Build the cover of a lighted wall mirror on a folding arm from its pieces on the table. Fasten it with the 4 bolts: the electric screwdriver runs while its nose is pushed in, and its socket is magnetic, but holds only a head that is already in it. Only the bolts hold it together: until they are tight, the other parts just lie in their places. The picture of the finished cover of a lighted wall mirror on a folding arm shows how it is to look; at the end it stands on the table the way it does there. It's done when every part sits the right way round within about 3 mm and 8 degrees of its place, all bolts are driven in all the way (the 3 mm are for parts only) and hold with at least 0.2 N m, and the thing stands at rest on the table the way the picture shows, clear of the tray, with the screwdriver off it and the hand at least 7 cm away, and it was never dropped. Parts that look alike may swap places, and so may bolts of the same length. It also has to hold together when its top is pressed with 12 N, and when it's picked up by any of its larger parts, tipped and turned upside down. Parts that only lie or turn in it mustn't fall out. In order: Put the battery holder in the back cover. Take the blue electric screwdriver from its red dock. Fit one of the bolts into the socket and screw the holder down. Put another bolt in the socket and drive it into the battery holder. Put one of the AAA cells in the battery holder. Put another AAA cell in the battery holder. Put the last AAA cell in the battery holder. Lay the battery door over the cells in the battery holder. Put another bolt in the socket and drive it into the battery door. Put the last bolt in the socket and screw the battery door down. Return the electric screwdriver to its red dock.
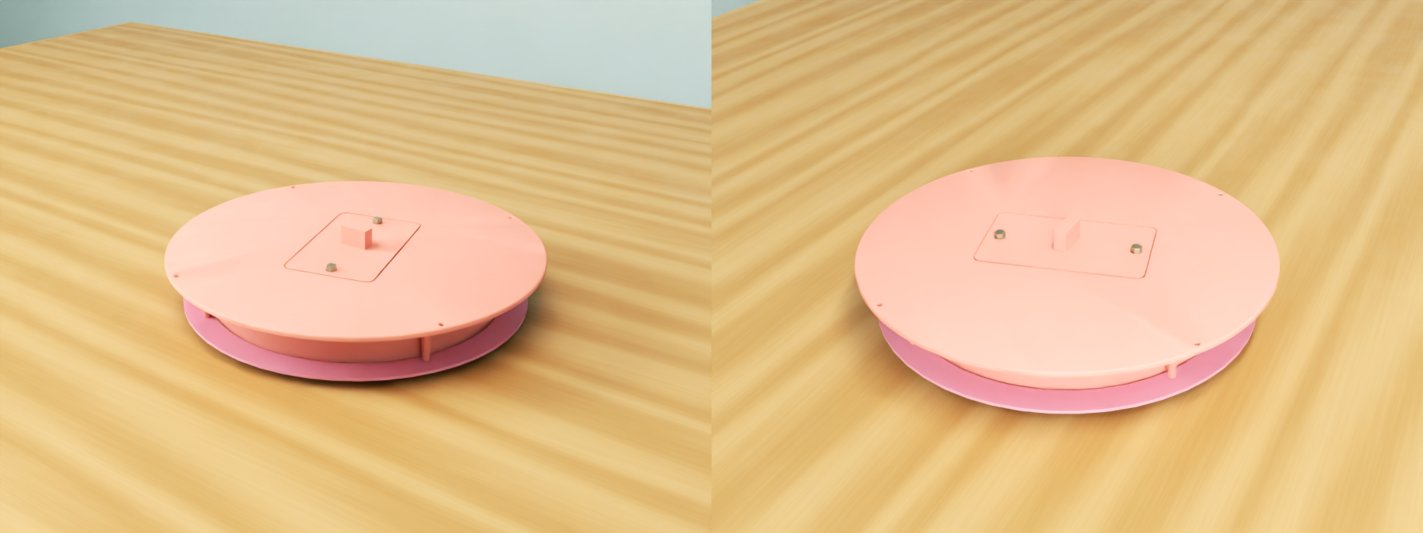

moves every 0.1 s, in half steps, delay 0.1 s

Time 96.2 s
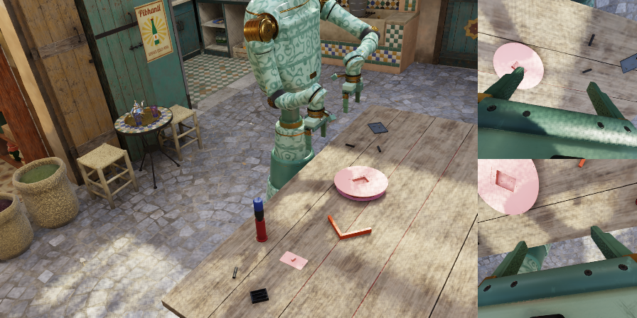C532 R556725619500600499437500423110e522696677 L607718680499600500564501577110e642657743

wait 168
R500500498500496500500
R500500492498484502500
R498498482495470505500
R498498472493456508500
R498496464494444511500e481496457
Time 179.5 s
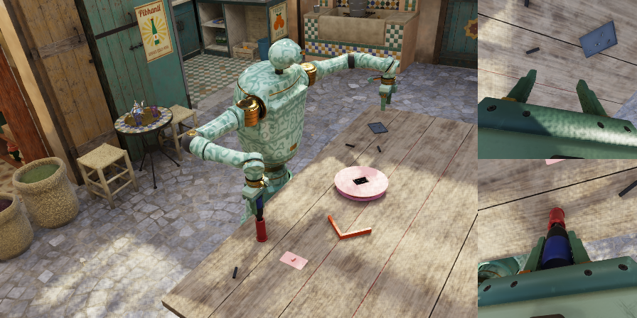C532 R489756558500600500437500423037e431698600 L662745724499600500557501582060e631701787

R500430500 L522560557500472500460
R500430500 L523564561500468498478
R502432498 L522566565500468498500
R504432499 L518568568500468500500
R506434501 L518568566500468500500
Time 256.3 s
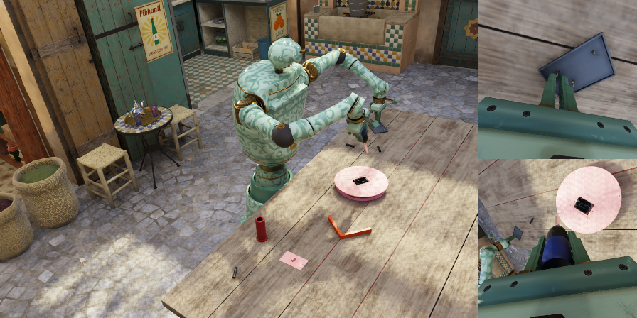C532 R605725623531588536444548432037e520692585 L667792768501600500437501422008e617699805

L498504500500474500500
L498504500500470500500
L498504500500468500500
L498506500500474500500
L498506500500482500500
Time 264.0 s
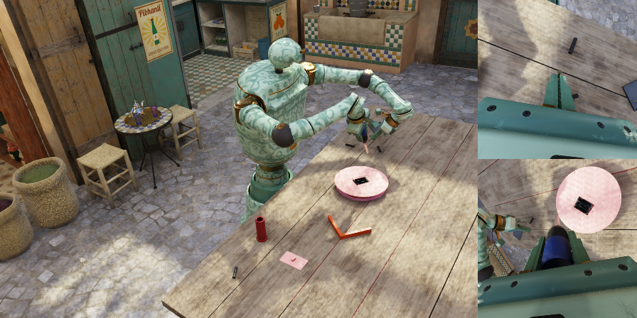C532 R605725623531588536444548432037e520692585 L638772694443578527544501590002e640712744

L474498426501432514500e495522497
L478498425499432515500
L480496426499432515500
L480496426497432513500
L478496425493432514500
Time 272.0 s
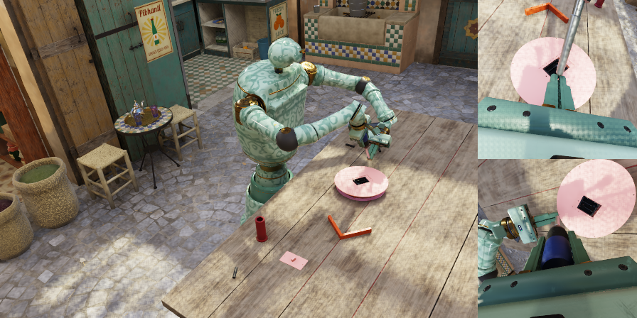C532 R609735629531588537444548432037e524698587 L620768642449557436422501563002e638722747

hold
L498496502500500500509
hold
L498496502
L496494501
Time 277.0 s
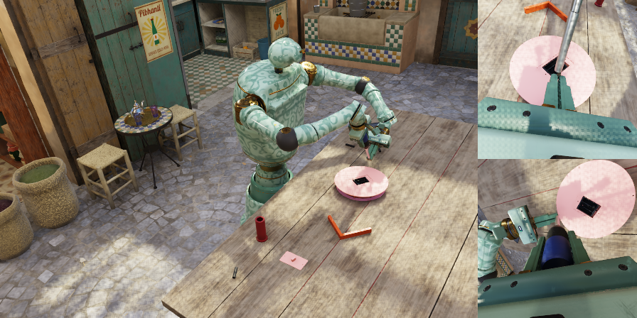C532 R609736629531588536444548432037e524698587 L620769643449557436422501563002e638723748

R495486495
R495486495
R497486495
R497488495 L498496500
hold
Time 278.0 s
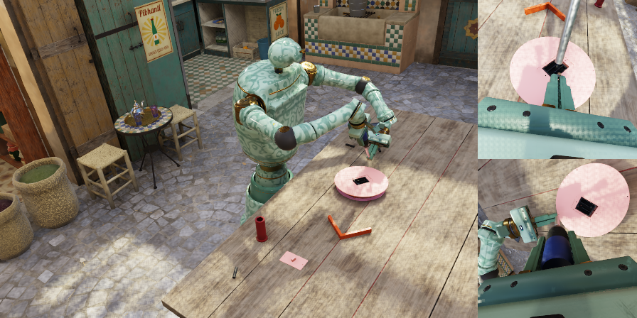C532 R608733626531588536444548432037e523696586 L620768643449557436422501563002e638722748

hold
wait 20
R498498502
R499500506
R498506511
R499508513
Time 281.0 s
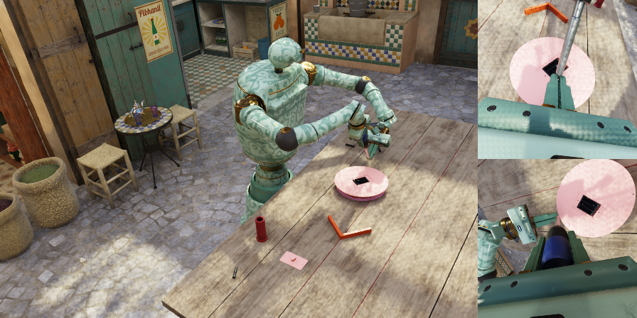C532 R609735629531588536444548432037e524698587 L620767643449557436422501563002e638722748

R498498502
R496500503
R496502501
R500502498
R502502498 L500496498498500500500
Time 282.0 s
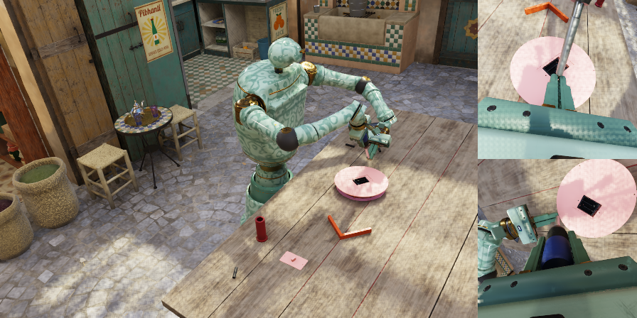C532 R609736630531588537444548432037e525698587 L620768643449557436422501563002e638722748

R501504506
R501506504
R501508504
R501508504
R501506504
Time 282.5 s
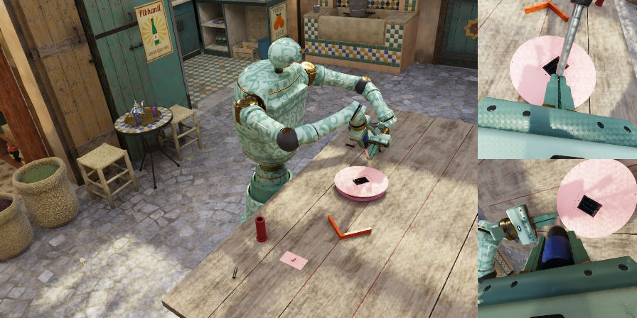C532 R609737630531588537444548432037e525699587 L620768643449557436422501563002e638722748

R501506504
hold
hold
R499500504
R498496502
R498494500
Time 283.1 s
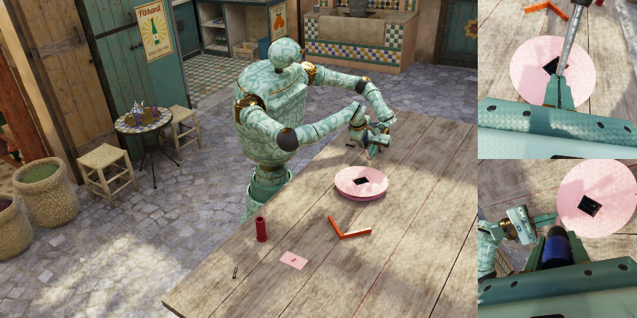C532 R609737630531588536444548432037e525699587 L620768643449557436422501563002e638722748

R498494498
R498494498
hold
hold
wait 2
L498498500500500500509
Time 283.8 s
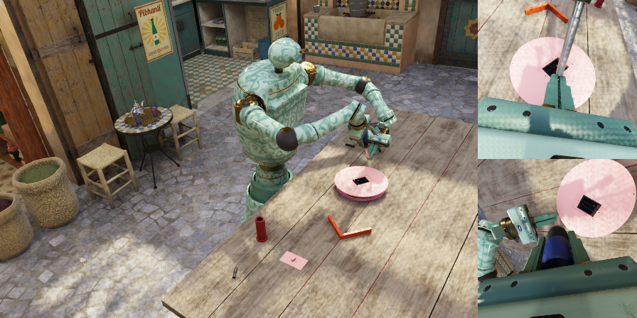C532 R609735629531588536444548432037e524698587 L620768643449557436422501563002e638722748

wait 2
L498496500498500500509
hold
L498494500500500500509
L498494500
L496492501
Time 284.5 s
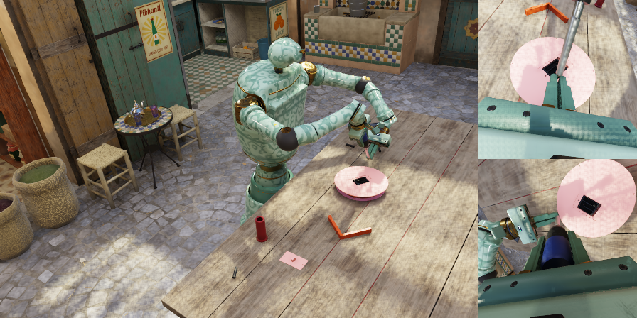C532 R609735629531588536444548432037e524698587 L620767643449557436422501563003e638722748

L496490499
L495488497
hold
L495490497
hold
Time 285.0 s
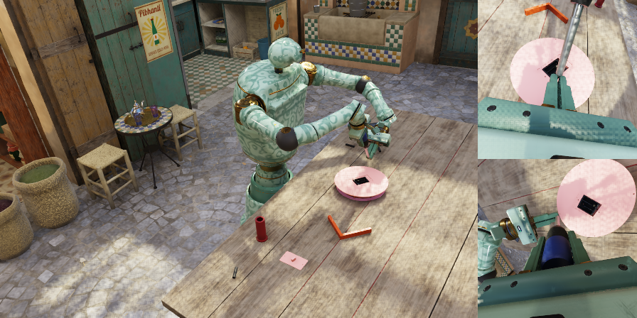C532 R609735629531588537444548432037e524698587 L619767643449557436422501563003e638721748

L498494500
L498498502
L501500504
L501500504
L500500502
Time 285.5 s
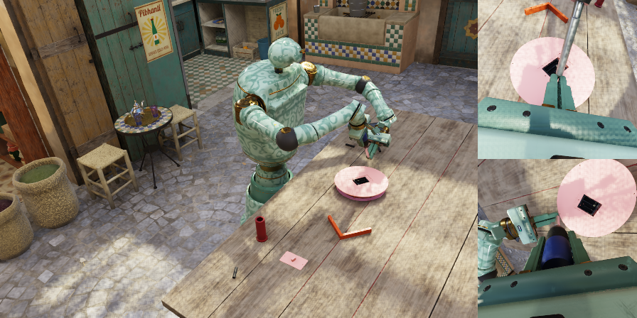C532 R609735630531588537445548432037e524698587 L620767643449557436422501563003e638722748

hold
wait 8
L498500502
hold
L500500502
hold
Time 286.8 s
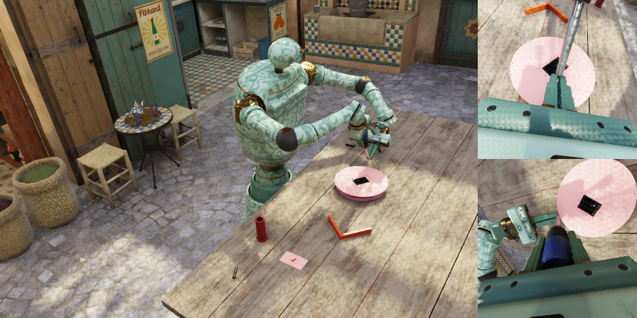C532 R609736630531588537444548432037e524698587 L620768643449557435422501563003e638722748

hold
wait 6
L498500500
hold
L500502502
hold
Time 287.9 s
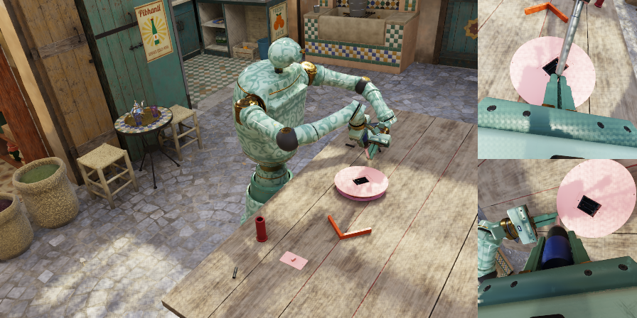C532 R609736630531588536444548432037e524698587 L620768643449557435422501563003e638723748

hold
L498498500
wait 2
L500498500500500500490
R498496500
R498494498
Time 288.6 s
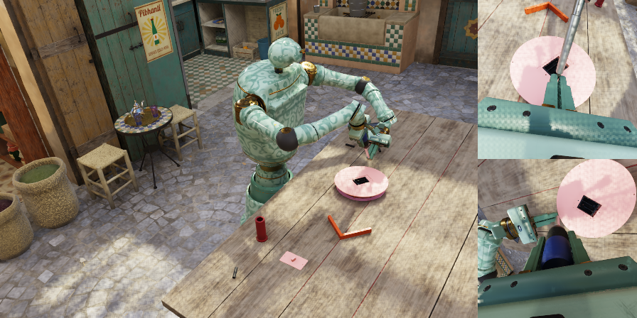C532 R609736630531588536444548432037e524698587 L620768643449557436422501563002e638723748

R497490496
R496488493
R496486491 L498500502
R496484491
R499486494
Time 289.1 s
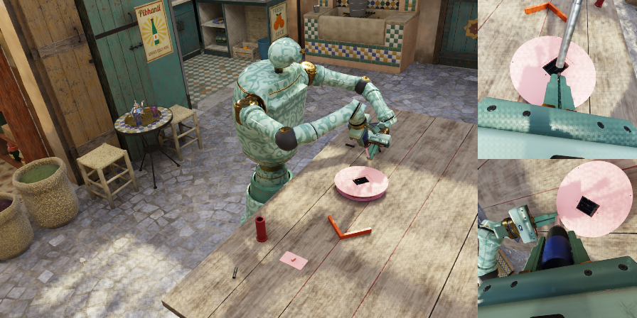C532 R608734628531588536444548432037e524697587 L620768643449557435422501563002e638723748

R499490496 L498496500
R500494498 L498496498
L498496498
L498496498
hold
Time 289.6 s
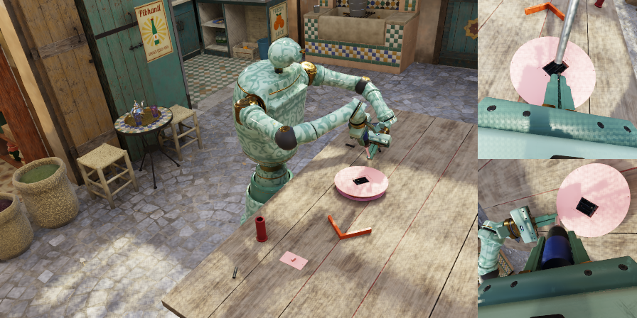C532 R608732627531588536444548432037e523696586 L620768643449557435422501563002e638723748

L498498500
hold
L498498500
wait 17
R498498502
R499502506
R500506510
R499508513
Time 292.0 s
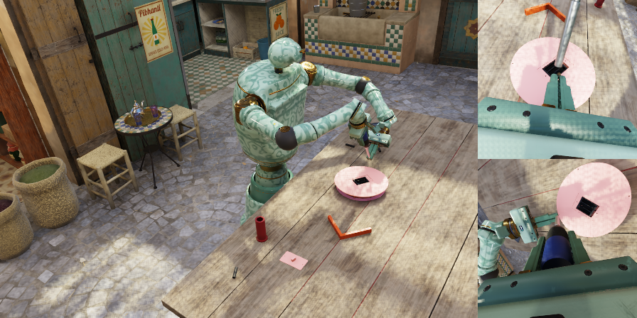C532 R609733628531588536444548432037e523697587 L620768643449557435422501563002e638722748

R498508511
R500506508 L498498502
R499504506
R499500504
L498498500
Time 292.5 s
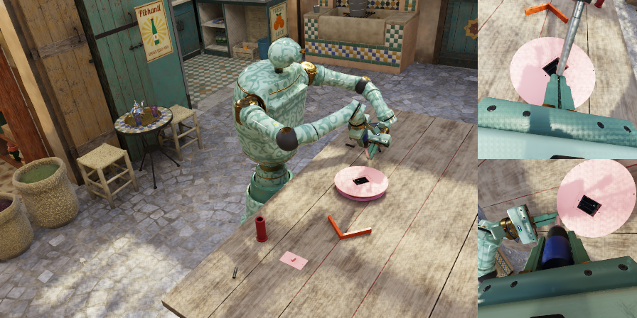C532 R609735630531588536444548432037e524698587 L620768643449557436422501563002e638722748

R494498501
R494500501
R496502499
R497502496
R499502496
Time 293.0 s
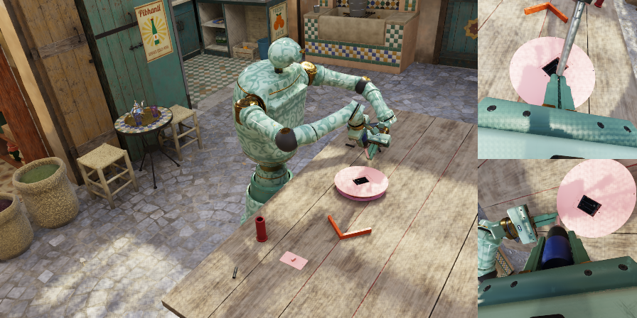C532 R608736629532587537445549432037e523698587 L620768643449557436422501563002e638722748

R502502498
R504500499
R504498501
R503498504
R501500506
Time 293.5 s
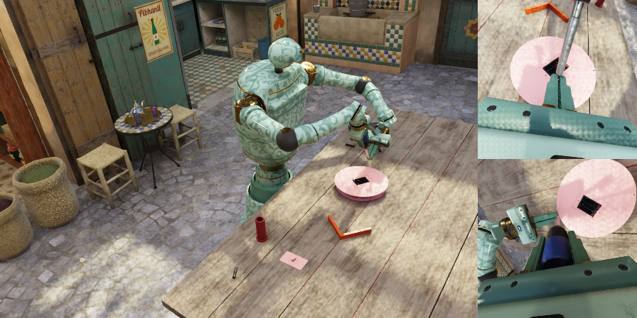C532 R609736629531588537444548432037e524699587 L620768643449557436422501563002e638722748

R499502506
R499502506
R501504506
R501506506
R501508506
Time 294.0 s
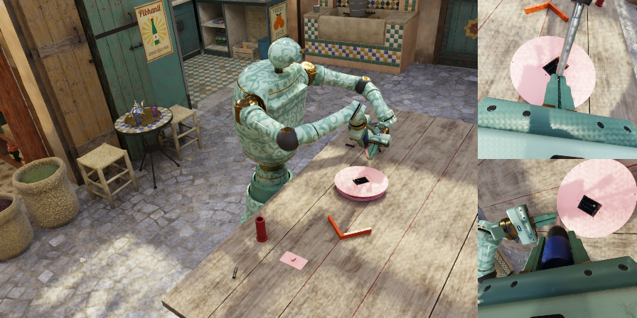C532 R609736630531588536444548432037e525698587 L620768643449557436422501563002e638722748

R501510504
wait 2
R501506504
R499504504
R498500500
R496494499
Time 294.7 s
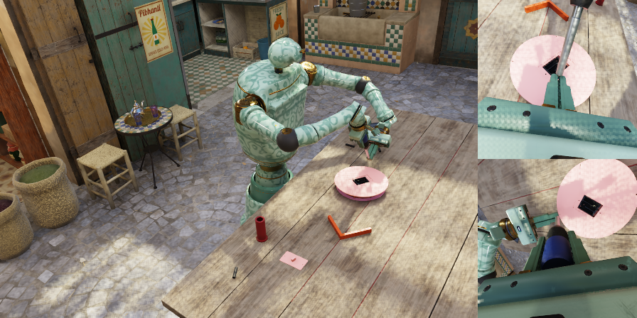C532 R609737630531588537444548432037e525699587 L620768643449558436422501563002e638722748

R495492497
R495492497
R498494498
hold
hold
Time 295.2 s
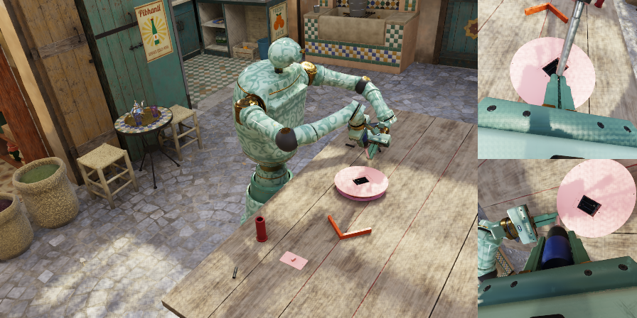C532 R609735629531588537444548432037e524698587 L620767643449557436422501563002e638722748

hold
hold
L498498500498500500509
hold
L498498502500500500509
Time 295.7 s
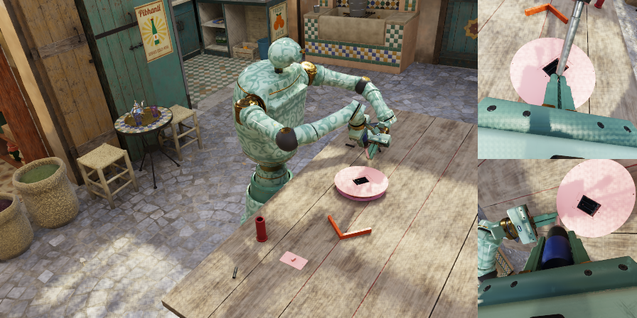C532 R609735629531588537444548432037e524698587 L620767643449556435422502563002e638723748

L500498502
L500498502500502500509
L500500502
hold
hold
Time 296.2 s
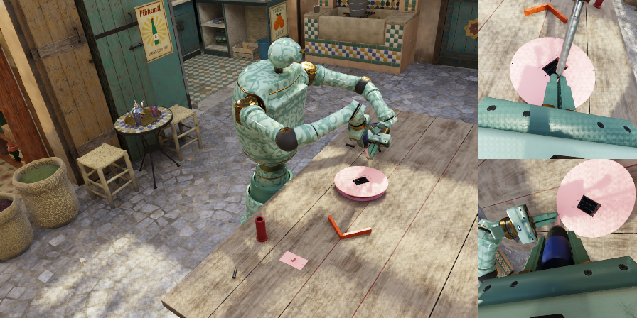C532 R609736629531588536444548432037e524698587 L620768643448556436423501564003e638723748

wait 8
L500500500
hold
L498500502
L498500502
hold
hold
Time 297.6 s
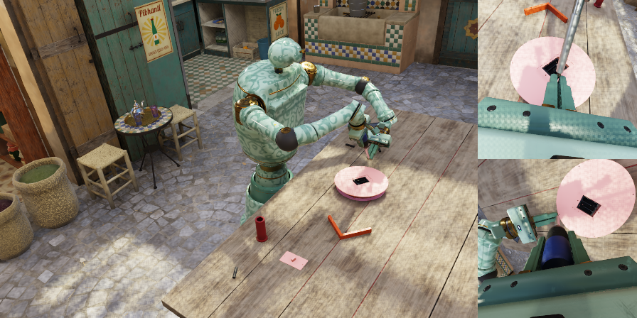C532 R609735629531588536444548432037e524698587 L620768643448556436423501563003e638723748

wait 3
L498496500
L498494498
L498494500
L496496501
L496494501
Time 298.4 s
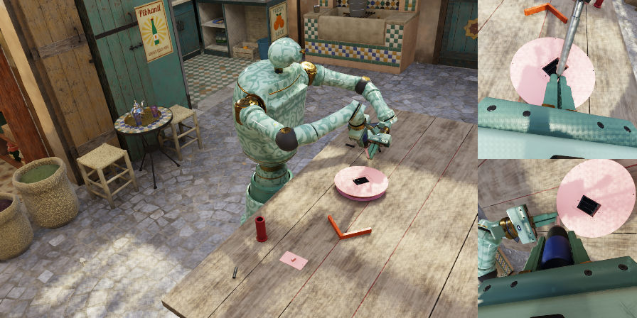C532 R609735629531588536444548432037e524698587 L620767643448556436423501563003e638723748

L496494499
L496492499
L495490497
L495488497
L495490497
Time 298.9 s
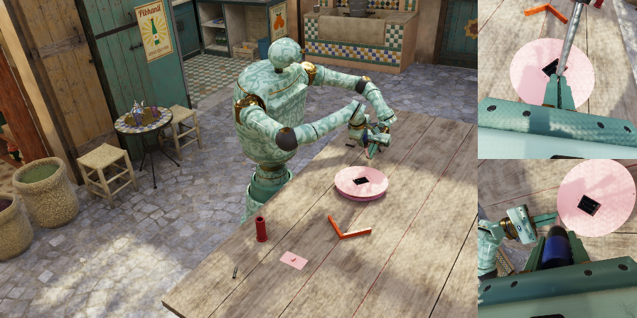C532 R609735629531588537444548432037e524698587 L619767642449557436423501563003e638722748

hold
hold
L500496500
L500498500
L500502502
L501504504
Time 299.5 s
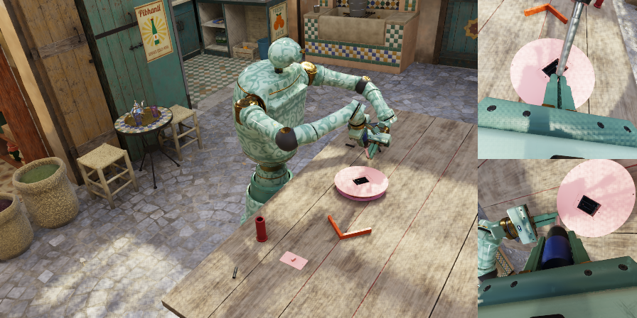C532 R609735629531588537444548432037e524698587 L620767642448557436423501563003e638722747

hold
L500500502
hold
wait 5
L500498502
hold
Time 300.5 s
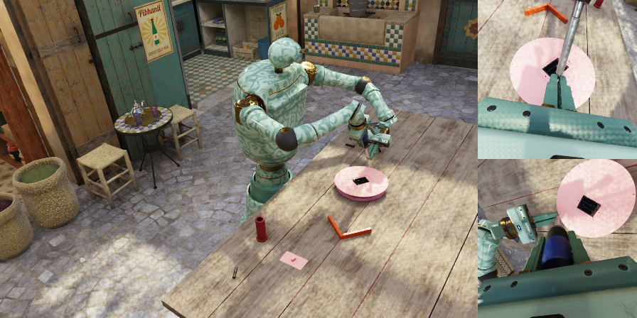C532 R609735629531588536444548432037e524698587 L620767643448556436423501563003e638723748

L500500502
L498502502
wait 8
L498498502
hold
hold
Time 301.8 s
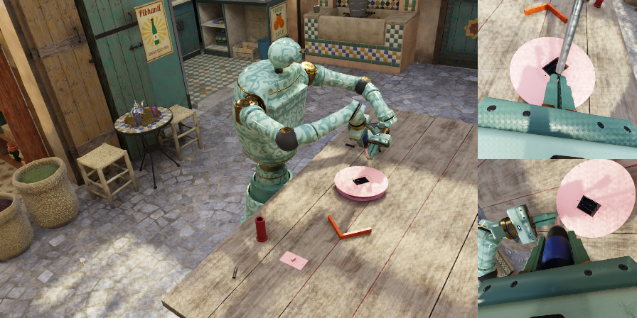C532 R609735629531588536444548432037e524698587 L620768643448556436423501563003e638723748

L500500502
hold
L498500500
L498500500
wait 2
L500498500500500500490
R498496500
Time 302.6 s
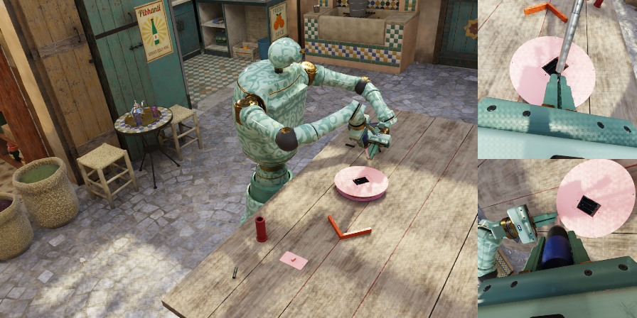C532 R609735629531588536444548432037e524698587 L620768643448556436423501563003e638723748

R498494498
R495490497 L498498502
R495486495
R496484493 L498498500
R498486492
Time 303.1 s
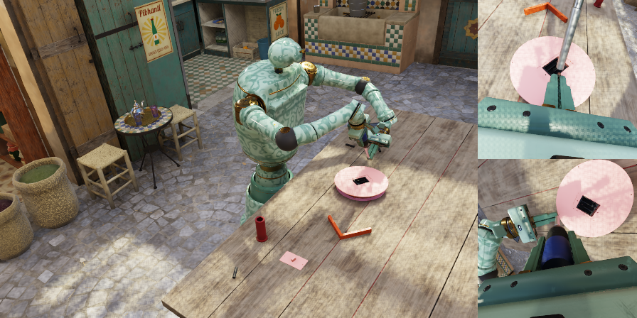C532 R608734628531588536444548432037e523697586 L620768643448556436423501563002e638723748

R499490494 L498496500
R499492496 L498496500e504490499
R500492498 L498496498
L498496498
hold
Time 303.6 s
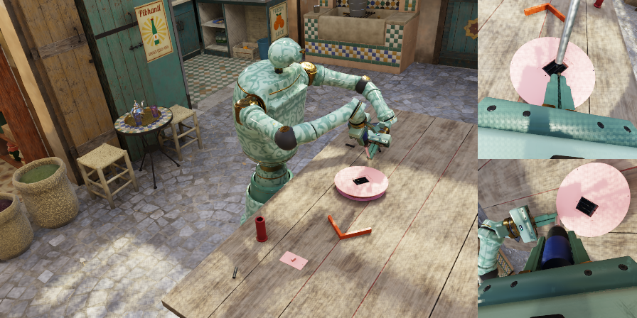C532 R608732627531588536444548432037e523696586 L620768643448556436423501563002e638722748

R498498500
hold
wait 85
R498492498
R495486497
R492478493
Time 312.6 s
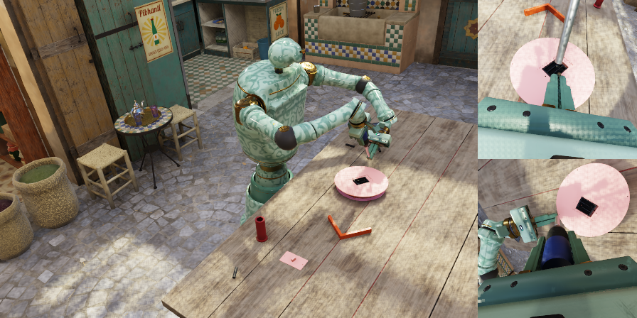C532 R608731626531588536444548432037e523696586 L620767643448556436423501563002e638722748

R487474488 L498498502
R475472479498500500500 L502498510502504500500
R462472467496500503500 L506498521504510497500
R446480456493500506500 L513502542507522492500
R432490447491500508500 L521506563510534490500
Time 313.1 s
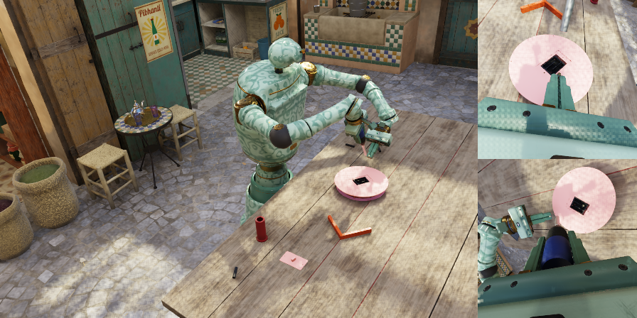C532 R602725620530589534444546431037e518692584 L621767646446558440426501568002e638721748

R423496443490500510500 L526506584512544487500
R418500440488500511500 L529508600513552483500
R413502439488500511500 L534510605512554481500
R410504439488500513500 L536510603510556480500
R410504439488500513500 L536510603508556478500
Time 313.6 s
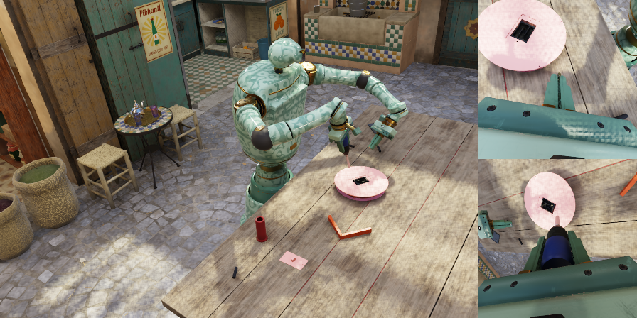C532 R580725604522594525440533427037e501689579 L629770670436572472462502592002e640716751

R412502439488498511500 L536508605508556478500
R413502439486498511500 L537508607506556478500
R415502438486500511500 L539510606501556477500
R415502438488500513500 L540510602499552478500
R413502439488500513500 L539506598498550480500
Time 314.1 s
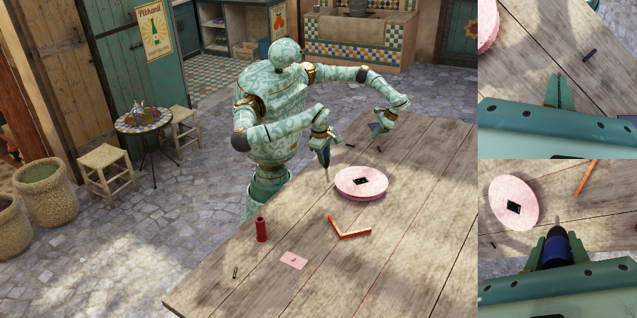C532 R557727587513598513438518424037e482689578 L640772698447585505512502599002e640712759

R415502438488500511500 L541506596496552480500
R418500440486500511500 L541510598494554479500
R423500445488500511500 L543508599492556479500
R432502451490500510500 L547504596490554482500
R449502462491500508500 L546506594488554482500
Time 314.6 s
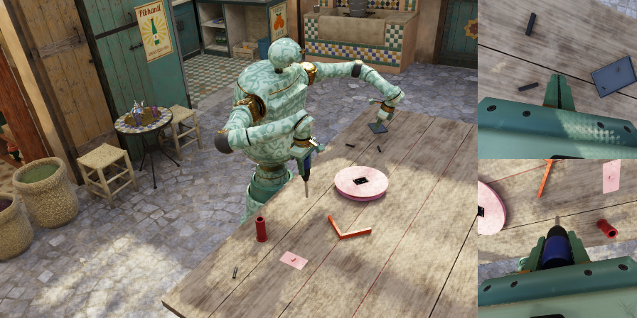C532 R536728571504600503436504423037e466690580 L651774724470594519558502581002e636709775

R468500474 L546508592485554485500
R483498487496500503500 L545510589483554487500
L542516585483554487500
L536528576481552488500
L530542567480552490500
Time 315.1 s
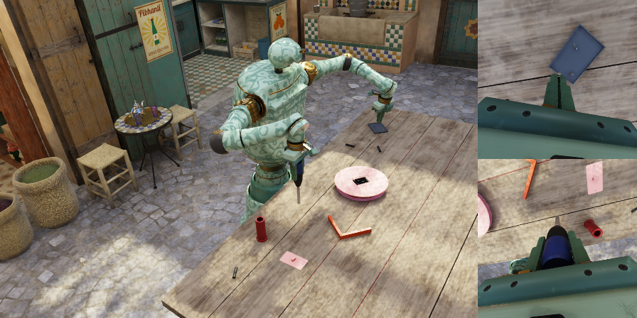C532 R530728566500600499436500423037e461691581 L663778748492599514590501543002e626706795

L524552554482546494500
L516554539485538495500
L511544522489526496500
L506532511494514499500
L501520504496506501500
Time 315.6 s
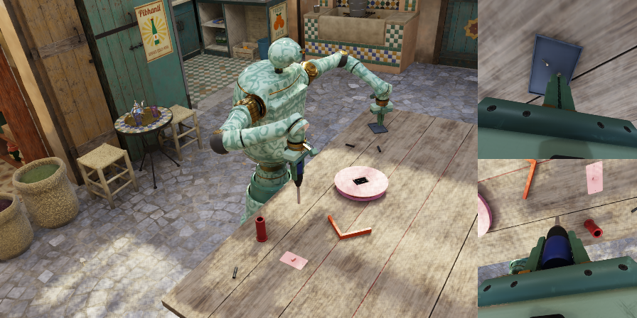C532 R530728566500600499436500423037e461691581 L668790759499600503600500510002e620703802

L498510502
L498504500
hold
hold
hold
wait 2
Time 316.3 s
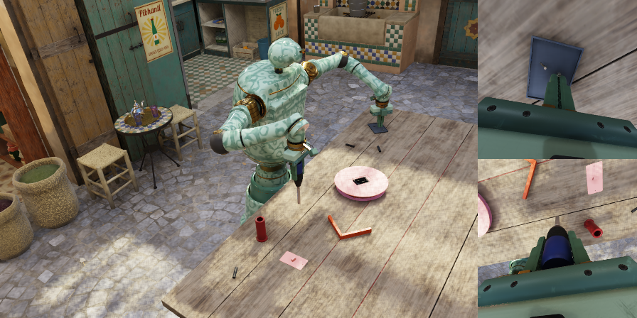C532 R530728566500600499436500423037e461690581 L668793759499600501600501508002e621704801

L500500502
L502502502
L500504502
L500506500
L500506500
L500504500
